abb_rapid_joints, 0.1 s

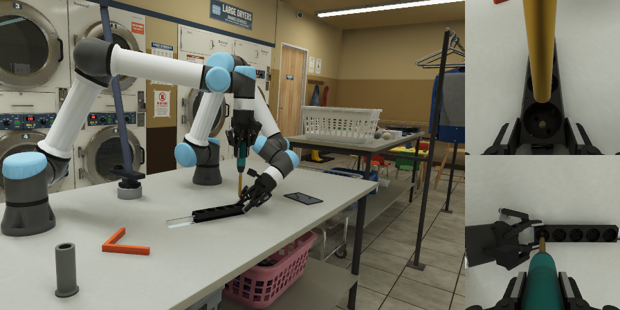R joints 43 28 71 98 89 61, 467 147 1000, -1 0 -100, -32 -95 0, 32. L joints -8 23 125 115 43 49, 471 166 791, -25 -78 -58, -95 31 0, 45. Camera 1199 -854 1196, -60 78 -17, 79 62 4
T_ROB_R: MoveAbsJ [43.0,27.8,70.7,98.2,89.4,61.5], vmax, fine, tool0;
T_ROB_R: g_MoveTo 32.1;
T_ROB_L: MoveAbsJ [-8.0,22.8,124.9,115.3,43.0,49.4], vmax, fine, tool0;
T_ROB_L: g_MoveTo 45.3;

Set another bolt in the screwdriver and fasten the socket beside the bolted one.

T_ROB_R: MoveAbsJ [43.0,27.8,70.6,98.0,89.3,61.5], vmax, fine, tool0;
T_ROB_R: g_MoveTo 22.5;
T_ROB_L: g_MoveTo 58.5;
